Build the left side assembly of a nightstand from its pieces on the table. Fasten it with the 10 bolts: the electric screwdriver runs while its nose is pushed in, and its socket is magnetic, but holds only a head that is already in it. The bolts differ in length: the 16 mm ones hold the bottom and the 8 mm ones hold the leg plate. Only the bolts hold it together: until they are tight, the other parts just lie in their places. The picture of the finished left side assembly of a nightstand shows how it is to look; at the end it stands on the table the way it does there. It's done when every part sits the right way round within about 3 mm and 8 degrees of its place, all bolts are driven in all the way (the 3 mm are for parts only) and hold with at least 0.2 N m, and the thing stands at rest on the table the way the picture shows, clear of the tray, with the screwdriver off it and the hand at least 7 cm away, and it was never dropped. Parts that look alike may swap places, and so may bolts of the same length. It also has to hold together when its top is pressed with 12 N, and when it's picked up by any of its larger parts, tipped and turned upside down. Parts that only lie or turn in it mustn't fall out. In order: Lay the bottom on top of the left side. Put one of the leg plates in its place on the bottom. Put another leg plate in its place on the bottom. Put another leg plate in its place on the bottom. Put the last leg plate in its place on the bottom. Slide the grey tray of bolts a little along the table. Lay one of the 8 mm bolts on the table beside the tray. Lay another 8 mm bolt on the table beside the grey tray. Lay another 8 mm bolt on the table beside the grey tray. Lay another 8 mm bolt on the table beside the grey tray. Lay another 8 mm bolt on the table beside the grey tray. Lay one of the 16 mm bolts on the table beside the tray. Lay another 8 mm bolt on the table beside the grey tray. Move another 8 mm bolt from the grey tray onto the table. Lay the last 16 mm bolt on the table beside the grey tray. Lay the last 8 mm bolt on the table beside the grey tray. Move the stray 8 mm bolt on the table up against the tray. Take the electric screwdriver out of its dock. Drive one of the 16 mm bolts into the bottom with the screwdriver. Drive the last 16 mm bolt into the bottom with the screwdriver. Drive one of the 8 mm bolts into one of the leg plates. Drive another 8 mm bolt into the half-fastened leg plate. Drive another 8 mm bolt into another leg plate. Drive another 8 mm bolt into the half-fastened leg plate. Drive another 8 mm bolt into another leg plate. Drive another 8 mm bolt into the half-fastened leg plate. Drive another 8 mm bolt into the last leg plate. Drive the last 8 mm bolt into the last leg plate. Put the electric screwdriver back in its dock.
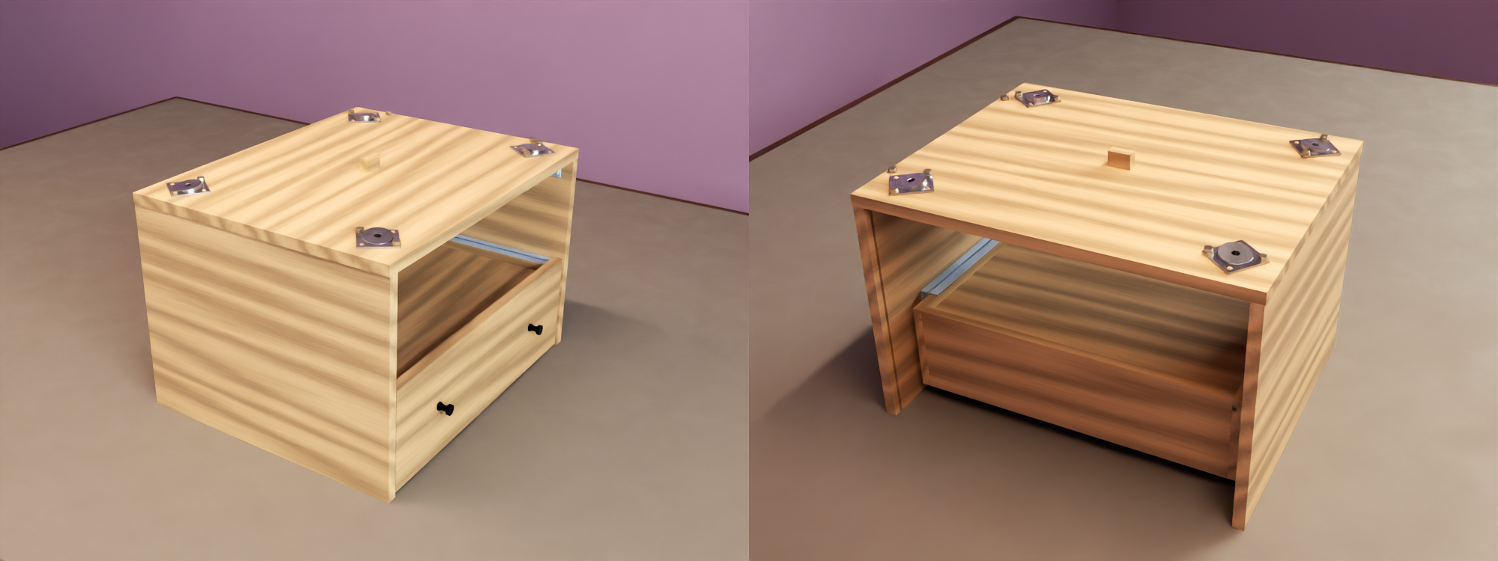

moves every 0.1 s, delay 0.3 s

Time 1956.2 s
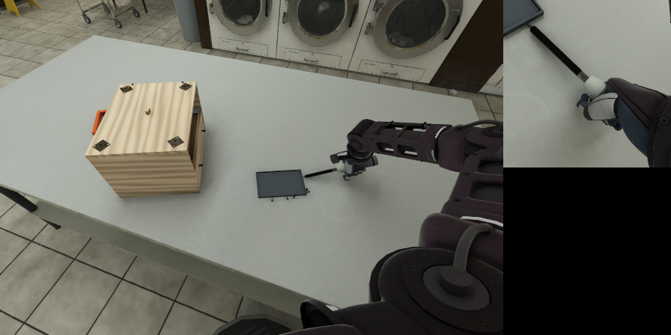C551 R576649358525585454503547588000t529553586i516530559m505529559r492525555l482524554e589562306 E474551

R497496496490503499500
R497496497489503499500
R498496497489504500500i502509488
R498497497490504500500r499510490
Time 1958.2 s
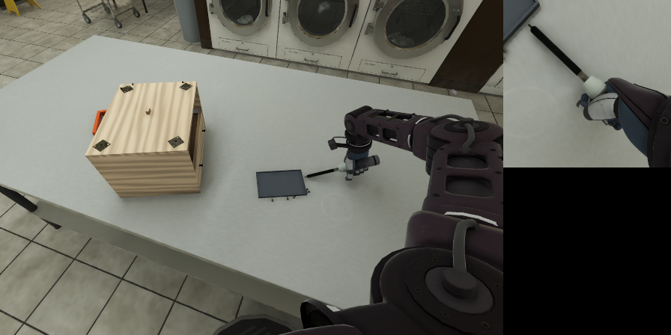C551 R577645354519567428513571569000t530553586i517530559m504529559r493526555l482525554e581566313 E474551

hold
hold
Rl499509486
hold
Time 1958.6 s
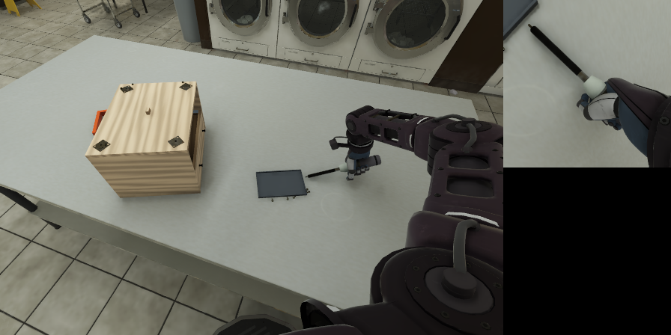C551 R577645354519567428513571570000t529553586i516530559m504529559r492525555l482525554e581565313 E474551

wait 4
Rl500509486
hold
hold
hold
Rr499510491
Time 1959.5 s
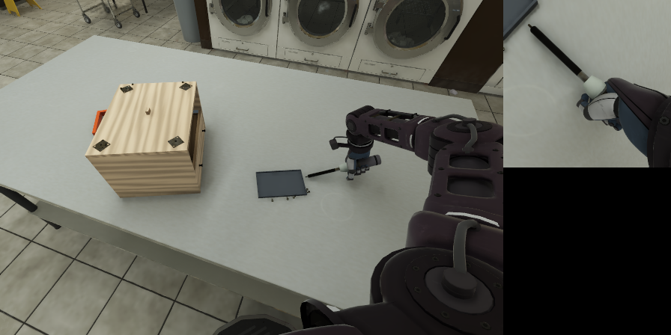C551 R577645354518567428513571570000t529553586i516530559m504529559r492525555l482524554e581565313 E474551

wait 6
Rr500510490
hold
hold
Rm500509491r499510490
hold
hold
Ri502509487
hold
hold
hold
hold
Rr498510490
Ri501509487
hold
hold
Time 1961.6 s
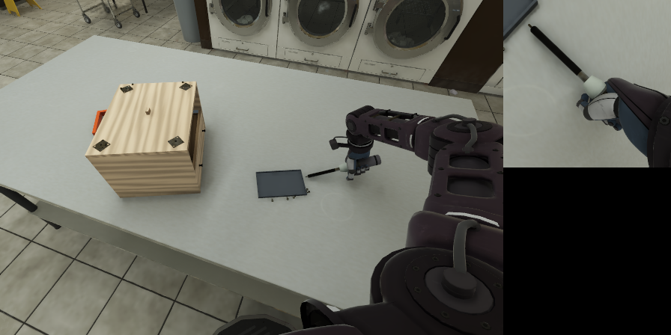C551 R577645354518567428513571570000t530553586i516530559m505529559r492525555l482525554e581565313 E474551

hold
Rl501509486
hold
Ri500509486r499510490
hold
hold
hold
Rl500509486
hold
hold
hold
hold
hold
Ri501509487l499509486
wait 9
Rr500510490l500509486
hold
hold
Rr499510490
hold
hold
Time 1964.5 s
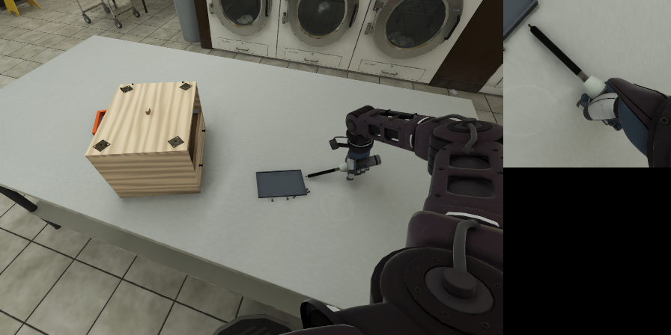C551 R577645354518567428513571570000t529553586i516530559m505529559r493526555l482524554e581565313 E474551

Ri502509487
Rm499509491
hold
hold
Rr498510490
hold
Ri501509487
hold
Rm500509491
hold
Rr499510490
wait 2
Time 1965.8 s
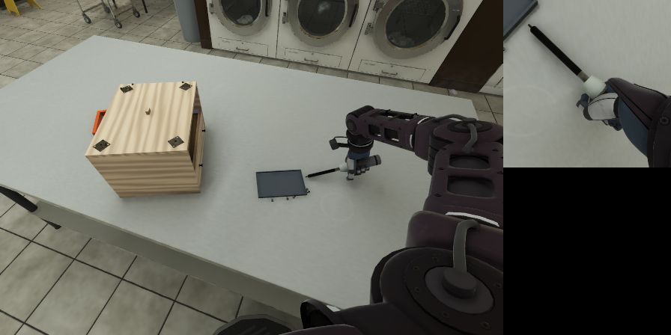C551 R577645354518567428513571570000t530553586i517530559m504529559r492525555l482524554e581565313 E474551

Ri500509486
Rl501509485
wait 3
Ri501509487
hold
R500498499l500509486
R503493499
R507486499
R509479499
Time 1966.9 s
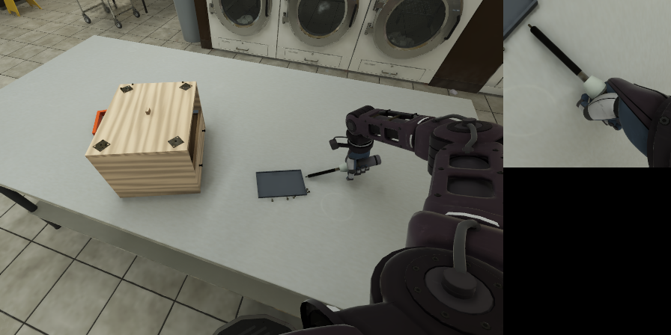C551 R577645354518567428513571570000t529553586i516530559m504529559r492525555l482525554e581565313 E474551

R507475501501499500500
R494478507503495501500
R480485514506491501500
R466492521509488501500
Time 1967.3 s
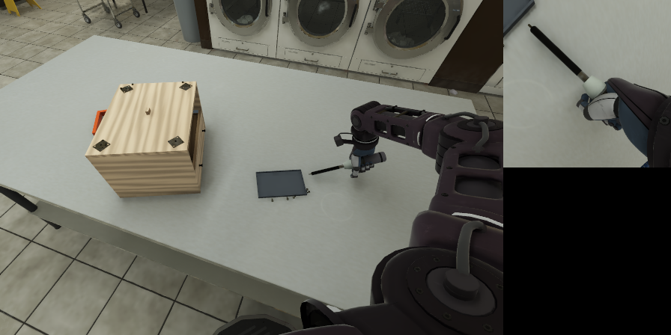C551 R580640354518567429513570570000t529553586i516530559m504529559r492525555l482525554e583563311 E474551

R459496523510486501500r500510490
R455498524511484502500l499509486
R454498524511484502500m500509491e482501513
R454498524511484502500r499510490
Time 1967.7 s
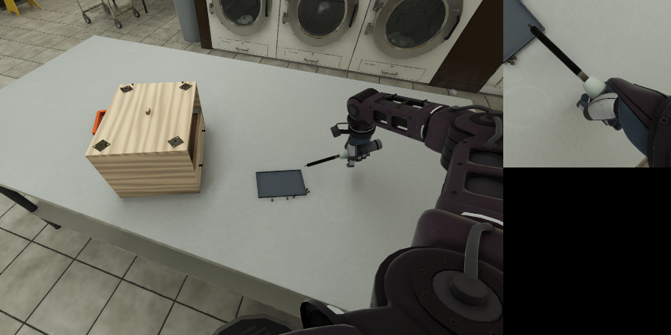C551 R573634360525573437503565576000t529553586i516530559m504529559r492525555l482525554e583561312 E474551

R455498523511484502500
R455498522512484502500l500509486
R455497522512484502500
R454496522511484501500
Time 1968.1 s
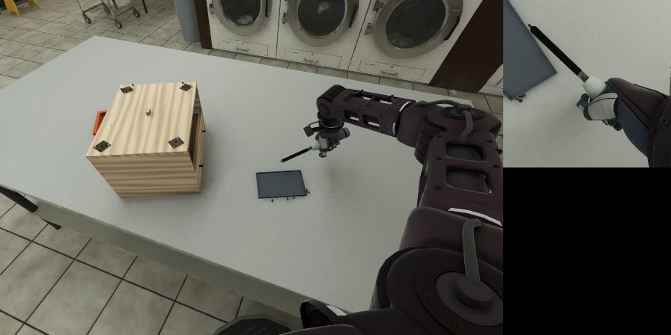C551 R555635371536582455484553583000t529553586i516530559m505529559r493525555l482524554e575562317 E474551

R455495521510484501500e474502513
R455493521509484501500r498510490
R454491521509484500500
R455490520509484500500
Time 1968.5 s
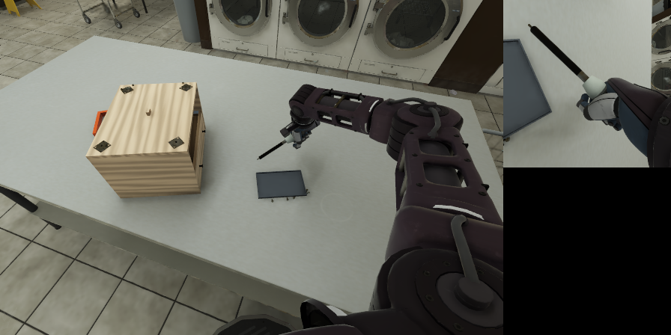C551 R536635382542588478463539584000t529553586i516530559m505529559r493525555l482524554e566565322 E474551

R455489520509484500500
R455488521509483500500
R455488520509483500500
R457484519509484500500
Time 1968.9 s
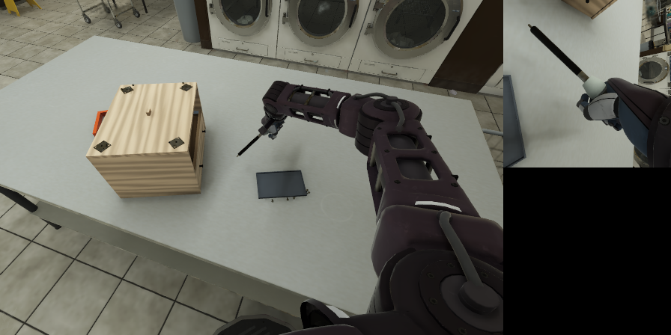C551 R518632391545589499444529577000t529553586i516530559m505529559r492525555l482524554e554565327 E474551

R461478516510484499500
R465471514515483498500i502509487e487489504
R469466512519482497500
R474462509521482497500r499510490
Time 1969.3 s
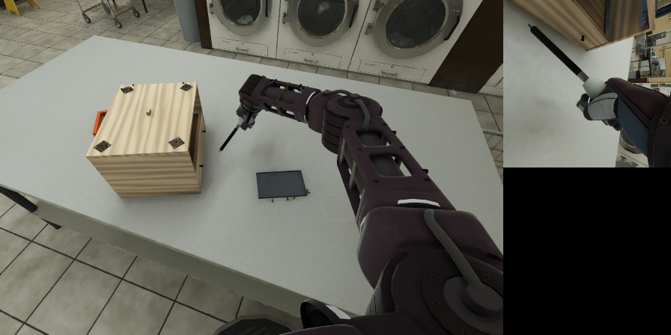C551 R499627401543588520427521564000t529553586i516530559m505529559r492525555l482524554e540566329 E474551

R476458508521482497500i501509487
R479458507521482496500
R482457505521483496500
R486454503520486495500m500510492
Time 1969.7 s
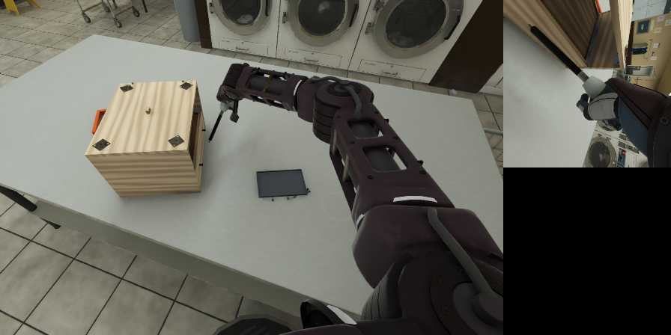C551 R486613408538577552413511548000t530553586i517530559m505529559r492525555l482524554e537560330 E474551

R491452500518489495500
R495450497517490494500
R499450495517490494500l501509486e516481499
R500449495518490494500
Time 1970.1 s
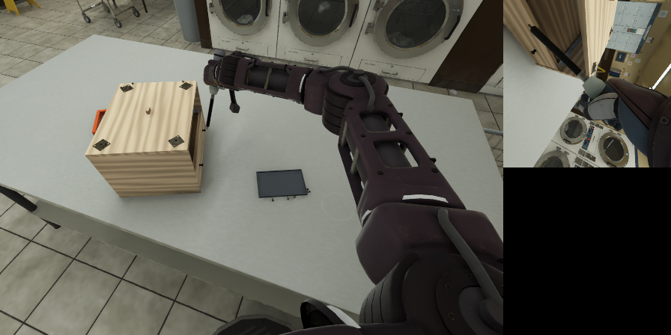C551 R478594412526555579404506528000t530553586i517530559m505529559r492525555l482524554e540556331 E474551

R499449496518490494500
R500450495517491494500l500509486
R500454495515492494500
R500471496510495496500
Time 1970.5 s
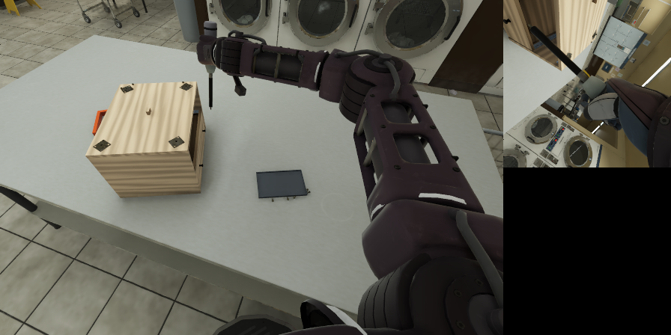C551 R476573412517530594402509515000t530553586i517530559m505529559r492525555l482525554e546549330 E474551

Rm499509491
hold
Ri500509487
hold
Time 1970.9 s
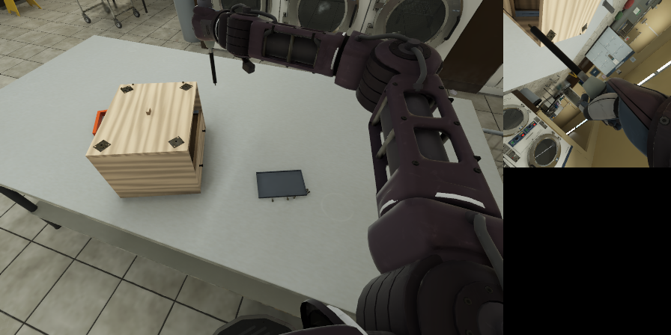C551 R476555411508509599401514507000t530553586i517530559m505529559r493525555l482525554e551544329 E474551

R500498498499500500500
Ri501509487
B505505500
Rm500509491 B515514500
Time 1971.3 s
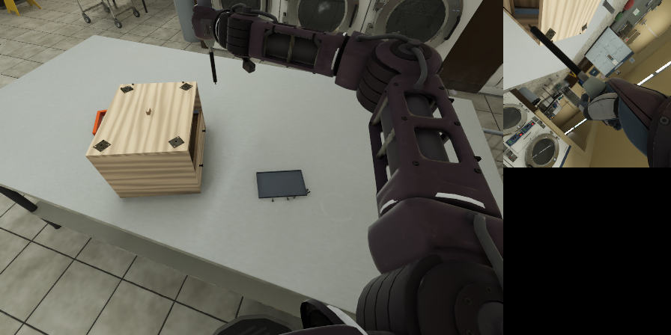C551 R476555411508508599401514506000t529553586i516530559m504529559r492525555l482525554e551544329 E474551

R496500499 B526525501
B534532501
Rr499510491l499509487 B537535501
B536534501
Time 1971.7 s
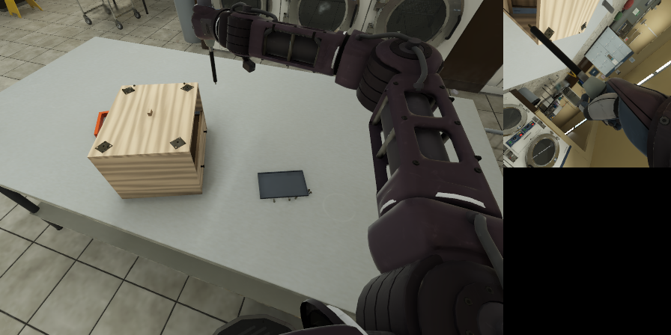C551 R476555411508509599401514506000t529553586i516530559m504529559r492525555l482525554e549544330 E474551

B528527501
B518517500
hold
hold
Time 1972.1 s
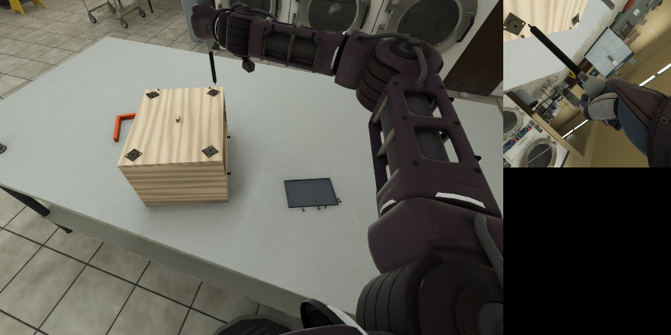C552 R476555411508509599401515506000t529553586i516530559m505529559r493526555l482525554e552544329 E474551

Rr499510490
Rl500509486
hold
hold
